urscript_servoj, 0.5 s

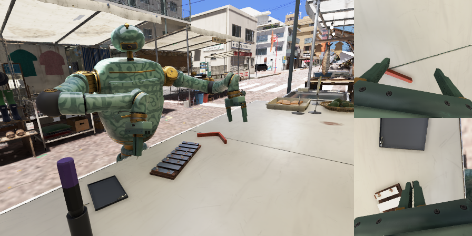R joints 93 32 -93 118 107 -123 20, 472 -147 72, 24 -23 -94, -93 -33 -15, 6. L joints 49 67 -29 109 107 -114 -35, 504 412 103, 21 0 -98, 96 -18 20, 105. Torso joints 224. Base. Camera 1112 -370 374, -81 53 -25, 56 83 -5
servoj([1.6291, 0.5619, -1.6290, 2.0609, 1.8613, -2.1452, 0.3501]) # right
rq_move(241) # right
servoj([0.8476, 1.1728, -0.5060, 1.8950, 1.8589, -1.9837, -0.6033]) # left
rq_move(13) # left
set_torso([0.224])
set_base([0.000, 0.000, 0.0000])

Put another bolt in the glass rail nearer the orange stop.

servoj([1.4292, 0.4666, -1.3658, 1.9590, 1.7768, -1.7797, 0.2254]) # right
rq_move(255) # right
servoj([0.8513, 1.1760, -0.5053, 1.8985, 1.8643, -1.9865, -0.5998]) # left
set_torso([0.223])
set_base([0.000, 0.000, -0.0004])
